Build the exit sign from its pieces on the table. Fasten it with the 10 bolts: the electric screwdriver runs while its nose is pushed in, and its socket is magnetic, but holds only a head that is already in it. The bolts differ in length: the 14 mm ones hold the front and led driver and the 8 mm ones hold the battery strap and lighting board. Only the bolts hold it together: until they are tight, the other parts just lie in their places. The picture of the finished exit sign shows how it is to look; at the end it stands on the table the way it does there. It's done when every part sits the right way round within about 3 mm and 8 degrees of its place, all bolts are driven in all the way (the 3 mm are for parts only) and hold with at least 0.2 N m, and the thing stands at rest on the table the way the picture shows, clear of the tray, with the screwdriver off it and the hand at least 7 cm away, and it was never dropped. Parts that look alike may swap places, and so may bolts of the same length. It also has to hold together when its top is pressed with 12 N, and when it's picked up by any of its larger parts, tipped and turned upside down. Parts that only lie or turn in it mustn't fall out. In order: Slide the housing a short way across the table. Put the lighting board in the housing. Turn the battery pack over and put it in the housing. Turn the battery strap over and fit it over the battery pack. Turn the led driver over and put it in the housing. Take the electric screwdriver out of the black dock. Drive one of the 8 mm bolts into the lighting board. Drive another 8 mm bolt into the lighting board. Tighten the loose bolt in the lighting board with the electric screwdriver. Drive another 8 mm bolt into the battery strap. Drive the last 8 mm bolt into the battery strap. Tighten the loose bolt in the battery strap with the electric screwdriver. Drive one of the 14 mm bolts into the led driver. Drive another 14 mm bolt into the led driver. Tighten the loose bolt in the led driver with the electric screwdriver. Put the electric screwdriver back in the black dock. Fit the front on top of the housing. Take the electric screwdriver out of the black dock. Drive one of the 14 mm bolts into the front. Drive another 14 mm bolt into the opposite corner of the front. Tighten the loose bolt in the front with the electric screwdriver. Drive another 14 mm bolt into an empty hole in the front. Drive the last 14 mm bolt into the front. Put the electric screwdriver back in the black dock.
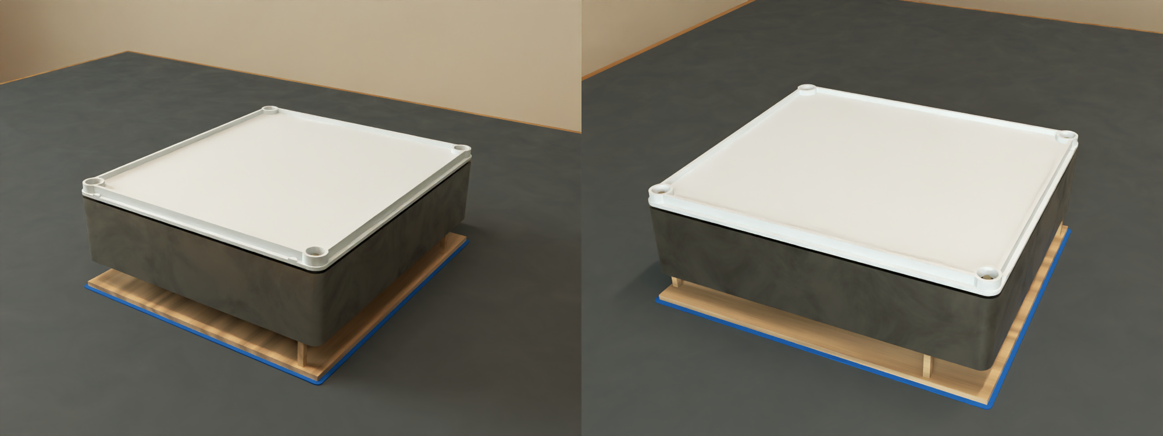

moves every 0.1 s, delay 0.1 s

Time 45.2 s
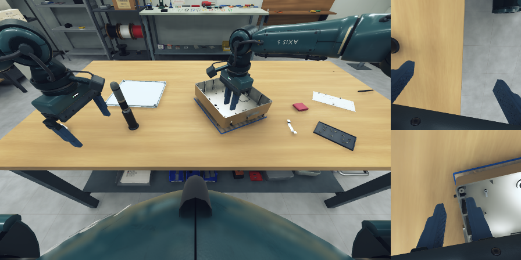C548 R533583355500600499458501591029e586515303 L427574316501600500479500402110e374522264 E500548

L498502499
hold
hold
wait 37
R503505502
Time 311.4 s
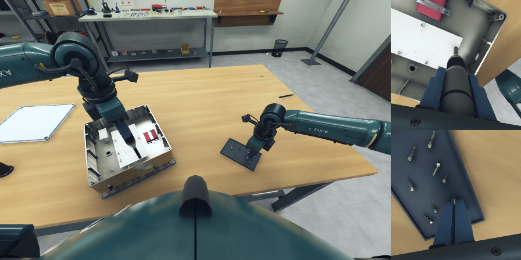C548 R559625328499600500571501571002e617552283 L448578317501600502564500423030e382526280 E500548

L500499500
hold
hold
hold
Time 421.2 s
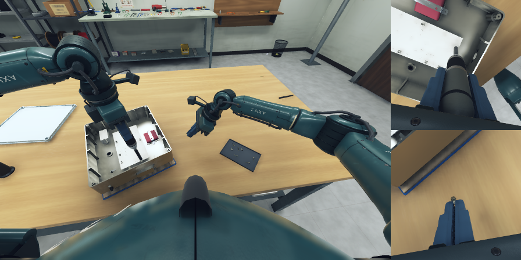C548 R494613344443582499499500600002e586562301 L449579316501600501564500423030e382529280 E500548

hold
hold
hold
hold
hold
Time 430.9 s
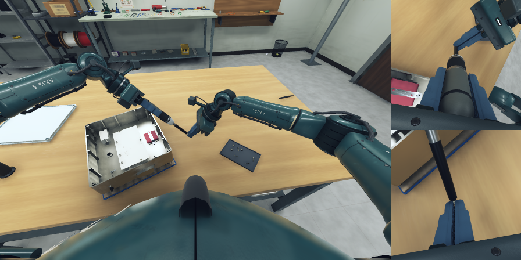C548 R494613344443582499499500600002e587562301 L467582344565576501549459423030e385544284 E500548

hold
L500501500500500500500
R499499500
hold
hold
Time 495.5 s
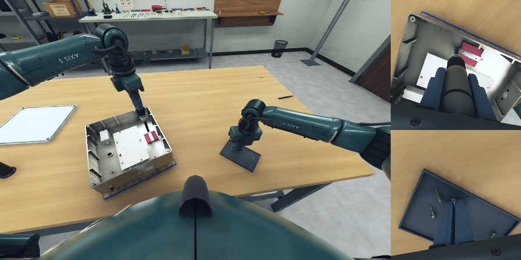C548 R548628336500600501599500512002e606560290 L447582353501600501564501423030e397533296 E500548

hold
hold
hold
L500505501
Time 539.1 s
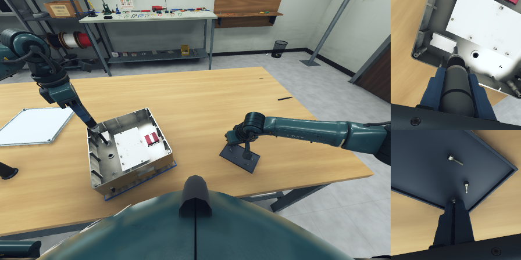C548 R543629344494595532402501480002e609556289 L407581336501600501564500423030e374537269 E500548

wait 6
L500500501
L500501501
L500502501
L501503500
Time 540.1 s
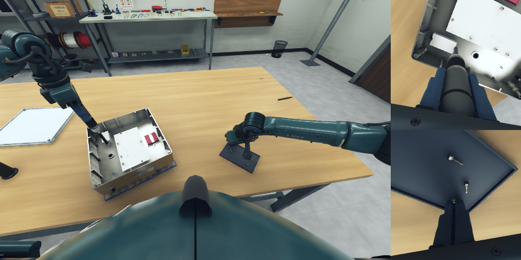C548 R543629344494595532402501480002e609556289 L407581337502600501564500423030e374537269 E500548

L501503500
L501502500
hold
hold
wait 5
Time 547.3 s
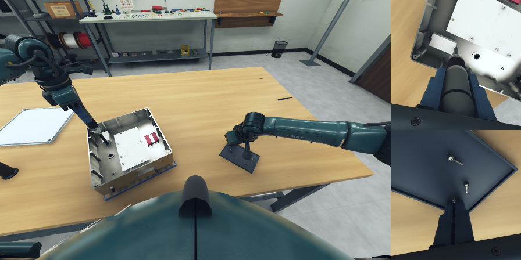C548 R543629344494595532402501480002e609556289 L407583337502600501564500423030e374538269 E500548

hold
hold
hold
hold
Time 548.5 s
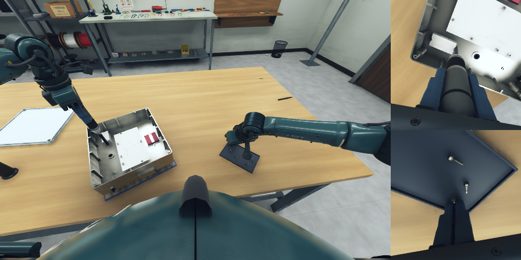C548 R543629344494595532402501480002e609556289 L407583337502600501564500423030e374538269 E500548

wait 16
R500500500 L501500500
R499498500 L501498501
R497494500499502501500 L501495501
R492490500498506504500 L500490501
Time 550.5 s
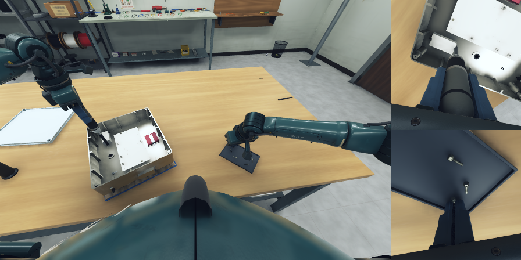C548 R543629343494595532402501480002e609556289 L407583337501600501564500423030e374538269 E500548

R487488499497512506500 L500482500
R480488499494519509500 L500475500
R473488500492525512500 L500468501
R467490501490531515500 L504463502500500498500
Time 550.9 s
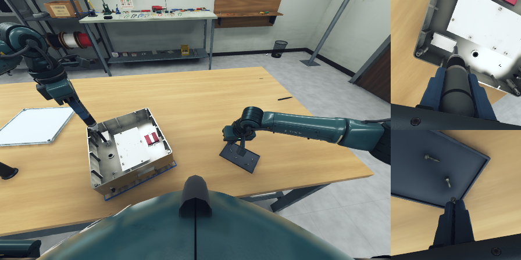C548 R538625343491596528400492497002e607556291 L407576337501600501564500423030e375536270 E500548

R463492502488536516500 L509460502500500495500
R461493502486538516500 L518464502500500493500
R460492502485538515500 L526470503500500491500
R461492502483539514500 L537478504500500488500
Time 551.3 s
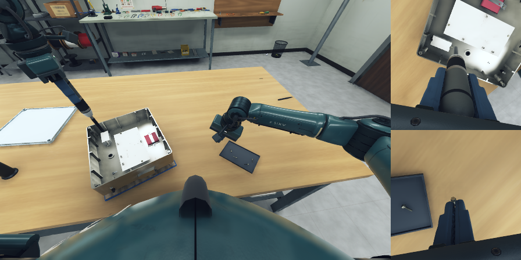C548 R523621344482597518415475547002e598560296 L411561338508600501564496423030e377532273 E500548

R463492502482539513500 L544485505500500486500e508496511
R464492500482537512500 L550493505500500485500
R466493499483535510500 L553498505500500485500
R470494499484530508500 L551505505500500484500
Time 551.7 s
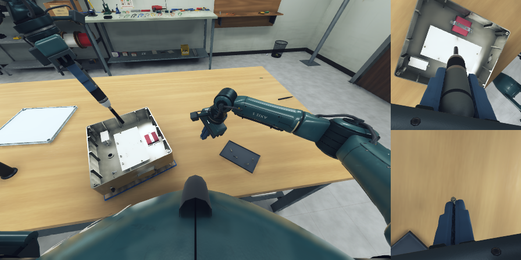C548 R507617344470595506459481589002e587564300 L428554340526597501562484423030e381530279 E500548

R475496500487524506500 L546513506500500484500
R482497500491516504500 L540522505500499484500
R489498500494510502500 L535529504501500485500
R495499500497505501500 L529535502501500486500
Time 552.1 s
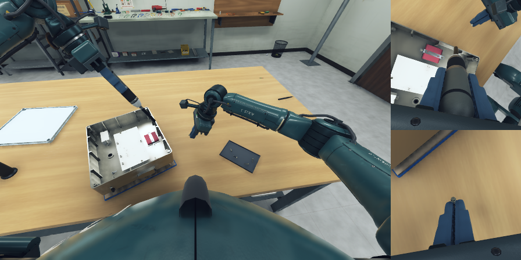C548 R496615344463593500494498600002e579566302 L448559342547588501557470423030e383536282 E500548

L524538501500500487500
R500500500 L520535501500500490500
R500500499500500500500 L517530502500500493500
L515523501500500496500
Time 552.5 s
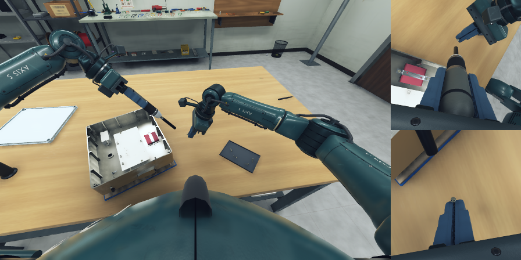C548 R495615344462592499499500600002e578566302 L459573343562578501551461423030e383545281 E500548

L512517500500500498500
L509510500
L505505500
L502501500
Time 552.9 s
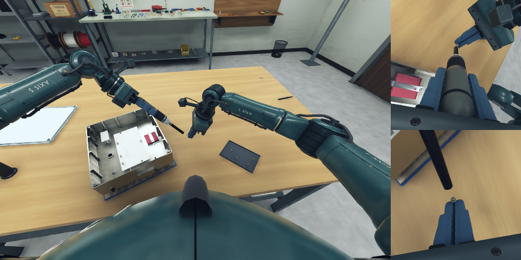C548 R495615344462592499499501600002e578567302 L464581343565576501549459423030e385549282 E500548

L501500500
hold
L500499500500500499500
hold
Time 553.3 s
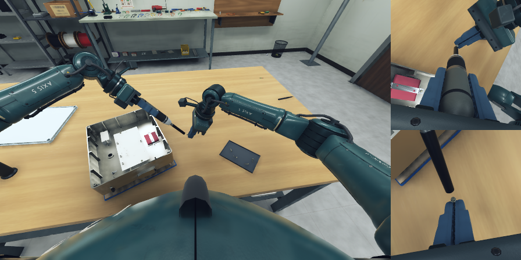C548 R495615344462592499499500600002e578567302 L465582343565576501549459423030e385549283 E500548

hold
hold
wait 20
L502500500
L505502500
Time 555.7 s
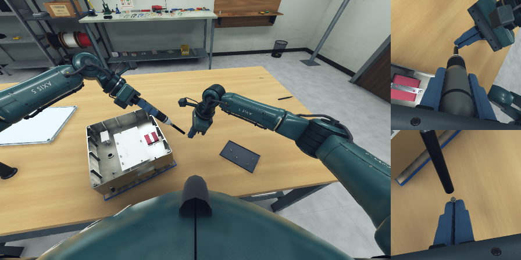C548 R495615344462592499499500600002e578567302 L465582343565576501549459423030e385549283 E500548

L507503500
R500499500 L507503501
L505502501
L502502500
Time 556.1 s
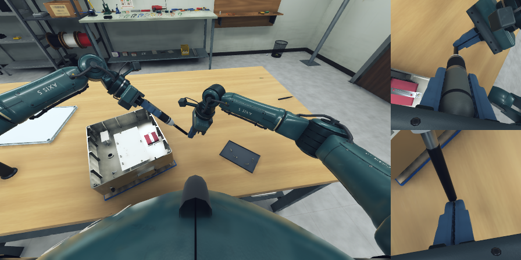C548 R495614344462592499499500600002e578566302 L468583343565576501549459423030e386550284 E500548

hold
L500501499
L499501499
L499502499
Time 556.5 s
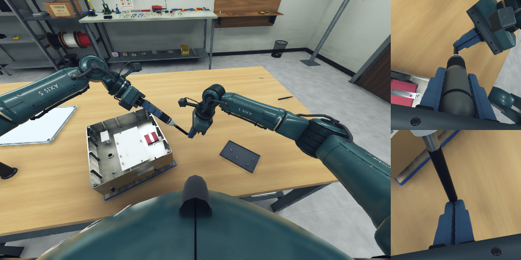C548 R495615344462593499499501600002e578566302 L468584343566576501549459423030e386550284 E500548

hold
L500501500
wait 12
R500499500 L501500500
L502500500505505501500
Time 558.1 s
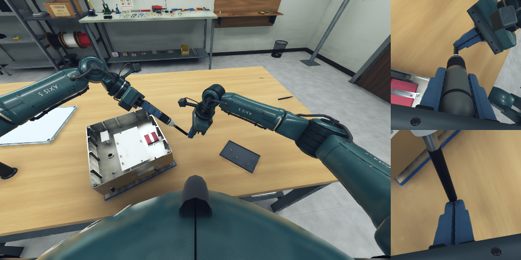C548 R495615344462593499499500600002e578566302 L468584343566575501549458423030e386551283 E500548

L502500501514516501500
L501500501520523500500
L501500501522526500500e502501501
L501500501522526500500
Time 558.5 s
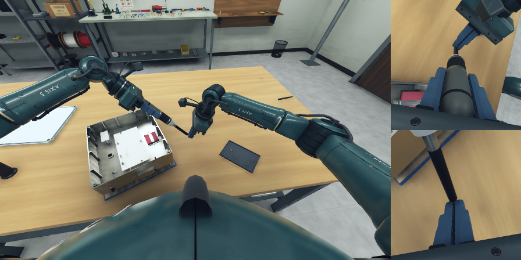C548 R495615344462593499499500600002e578566302 L468584344566575501529476407030e386551284 E500548

L501500501522526500500
L501500501522526500500
L501499501522526500500
L501499501522526499500
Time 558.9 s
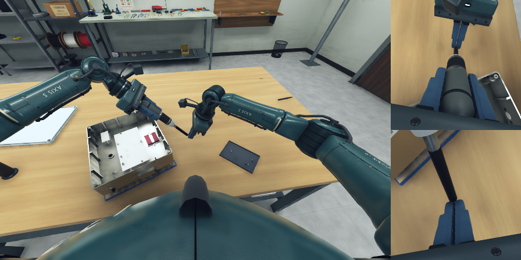C548 R495615344462593499499500600002e578567302 L468585344565576500491507401030e387553284 E500548

L501499501522526499500
L501499501522526499500
L501499501522526500500
L501499501518520500500
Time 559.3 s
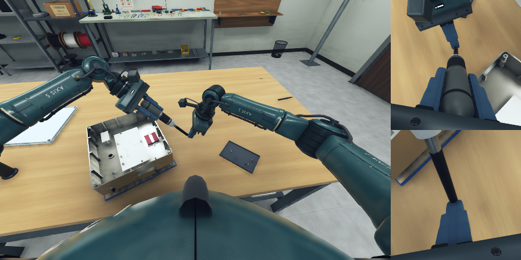C548 R495615344462593499499500600000e578567302 L468585344565576499456537418030e388555285 E500548

L500499501509510499500
hold
hold
hold
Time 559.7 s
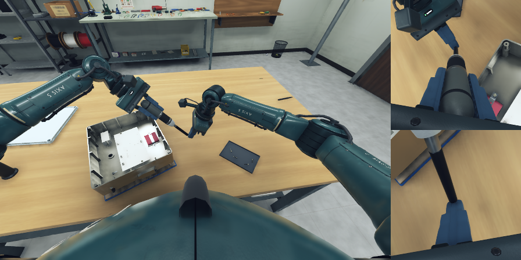C548 R495615344462593499499500600000e578567302 L468585344565576498446546430030e389555285 E500548

hold
hold
hold
hold
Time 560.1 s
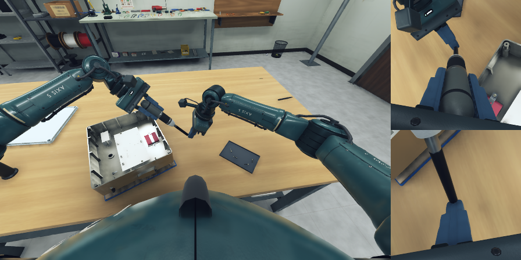C548 R495615344462593499499500600000e578567302 L468584344565576499446546429029e389555285 E500548

hold
hold
hold
hold
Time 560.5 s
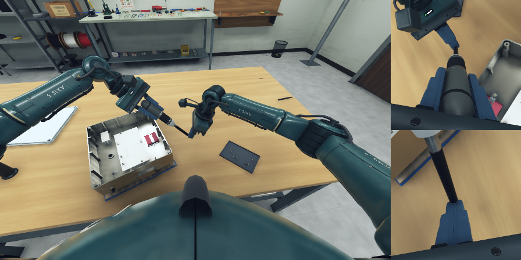C548 R495615344462593499499500600000e578567302 L468584344565576499446546429030e389555285 E500548

hold
L500498501
hold
L501499500
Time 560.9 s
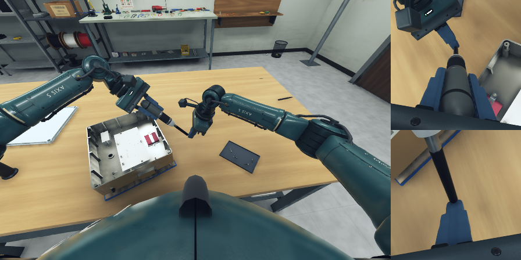C548 R495615344462593499499500600000e578567302 L468584345565576499446545429030e389555285 E500548

hold
L500501499
L499501500
L498502500
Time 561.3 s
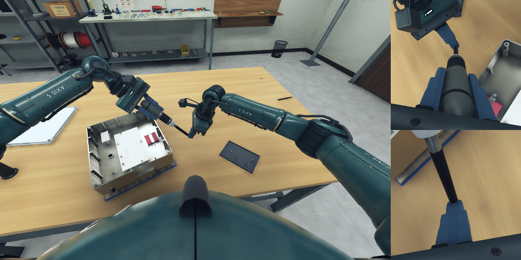C548 R495615344462593499499500600000e578567302 L468585344565576499446546429030e389555285 E500548

hold
L499502500
hold
hold
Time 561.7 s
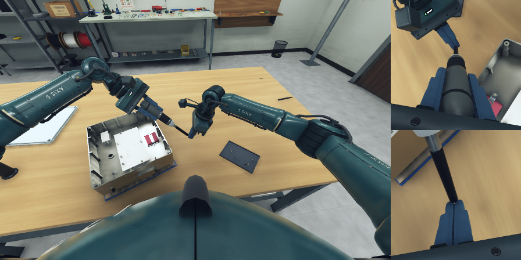C548 R495616344462593499499500600000e578567302 L467585344566575499447546429030e388556284 E500548

hold
hold
hold
hold
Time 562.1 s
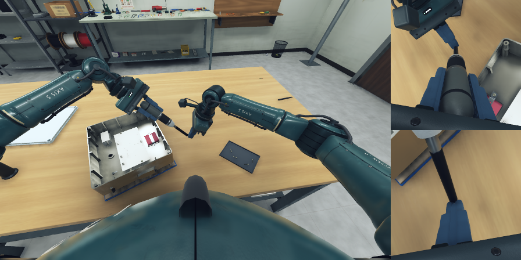C548 R495615344462593499499500600000e578567302 L467585344566575499446546429030e388556284 E500548

hold
hold
hold
hold
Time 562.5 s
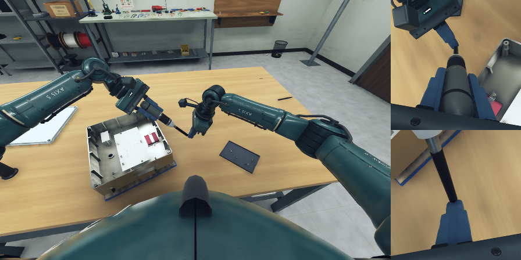C548 R495615344462592499499501600000e578567302 L467585344566575499446546429030e388556284 E500548

hold
hold
L501499500
L501498499
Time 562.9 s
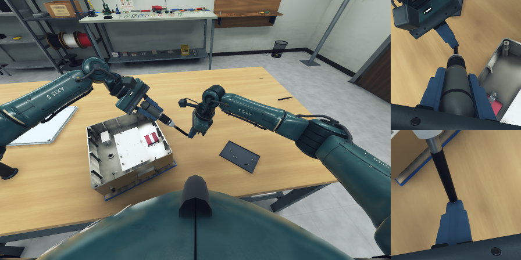C548 R495615344462593499499500600000e578567302 L467585344566575499446546429029e388556284 E500548

L502498499494492500500
L502499499486482500500
L501499499480476500500
L500499499478474499500
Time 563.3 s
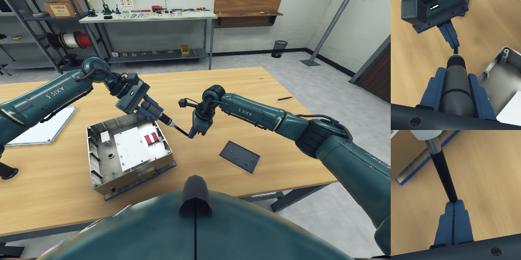C548 R495615344462593499499500600001e578567302 L468585344565576500458535416030e388555284 E500548

L500499499478474499500e497494499
L501500499478474499500
L501499499479474499500
L500499499479474499500
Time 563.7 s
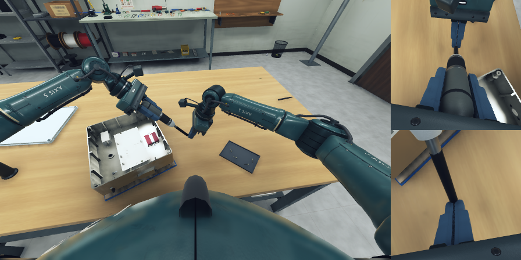C548 R495615344462593499499500600000e578567302 L468585344565576500494505400029e387553284 E500548

L500499499478474499500
L500499499478474499500
L500499499478474500500
L500499499479474499500
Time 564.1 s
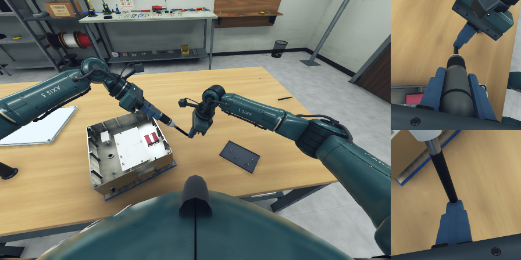C548 R495615344462592499499501600000e578567302 L468585343565576501531474409030e386552284 E500548

L501500499485481499500
hold
hold
hold
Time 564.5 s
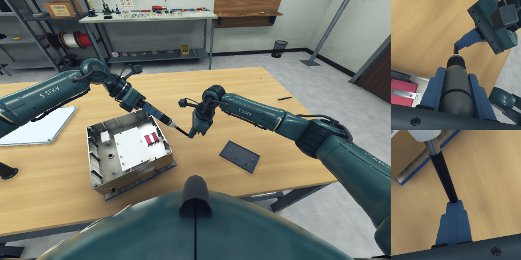C548 R495615344462593499499501600000e578567302 L468585343565576502549459423030e386551283 E500548

L500499500500500500500
hold
hold
hold
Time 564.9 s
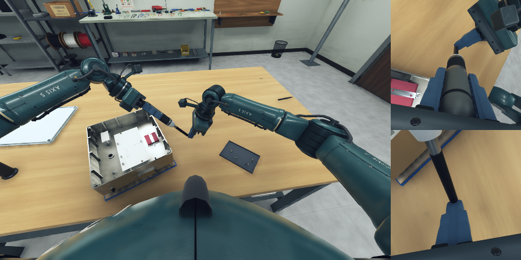C548 R495615344462592499499500600000e578567302 L468585343565576501549459423030e386551284 E500548

hold
hold
hold
hold
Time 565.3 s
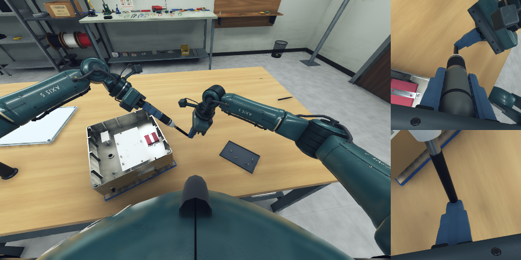C548 R495615344462592499499500600000e578567302 L468585343565576501549459423030e386551284 E500548

hold
hold
hold
R500500500500500501514 L500500500
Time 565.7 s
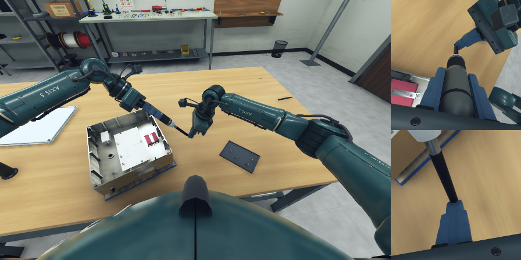C548 R495615344462593499499501600000e578567302 L468585343565576502549459423030e386551283 E500548

R500500500500500500510 L500499500
hold
hold
hold
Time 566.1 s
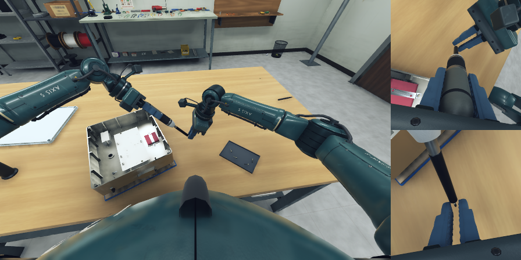C548 R495615344462593499499501600010e578567302 L468585343565576501549459423030e386551284 E500548

hold
L500498500
L499497500
L497495500
L494492500
L493490500
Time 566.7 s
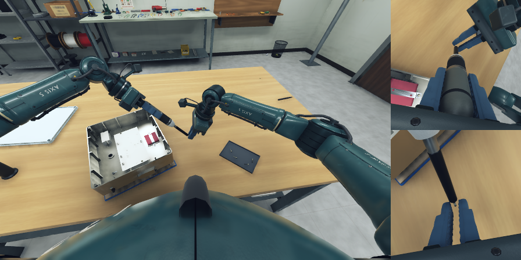C548 R495615344462593499499501600010e578567302 L468584343565576501549459423030e386551283 E500548

L494491500
L496494500
hold
hold
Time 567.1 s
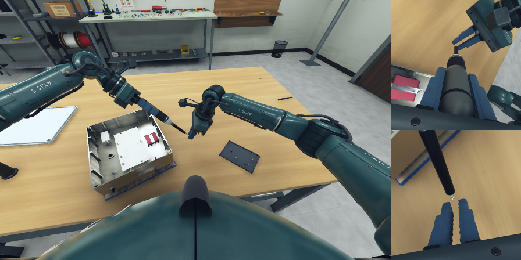C548 R495615344462593499499501600010e578567302 L465581343565576501549459423030e385549283 E500548

hold
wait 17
R501499500 L499498500
R503497499 L497494500
R506493498500500499504 L494488500500500501500
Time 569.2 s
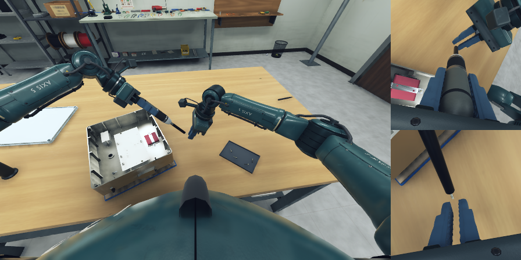C548 R495615344462593499499501600010e578567302 L465581343565576501549459423030e385549283 E500548

R511491497500500498500 L491481499500500504500
R515490495500500497514 L486472500500500506500
R520490493500500496500 L481463502500500508500
R523491491500500494519 L477458503500500509500
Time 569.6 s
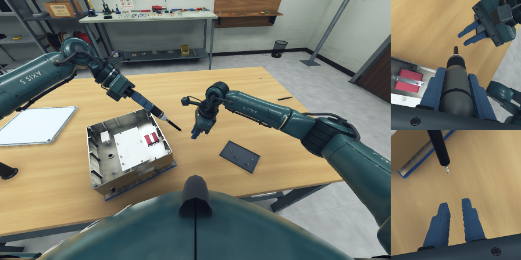C548 R499612343465593499499500600023e581565302 L461574343561579501551462423030e385545283 E500548

R525494490500500493500 L474458503501500511500
R526496490500500492520 L471463503500500512500
R527496491500500492500 L466471505500500512500e502477503
R527496491500500493520e515491496 L461480507500500512500
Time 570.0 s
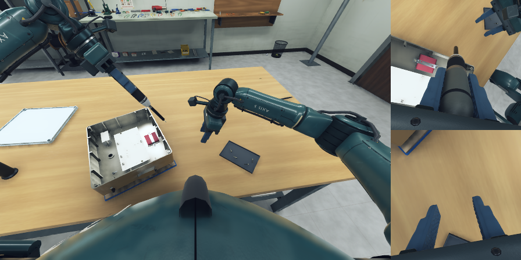C548 R510609339474596500499500600050e588562301 L450557344548588501557470423030e386536285 E500548

R527496490500500493500 L455489507500500512500e498486497
R528496489499500492520e515496495 L451496506500500513500
R527492490500500492500 L448497507501500513500e496488493
R527495489500500492520 L448503506500500512500
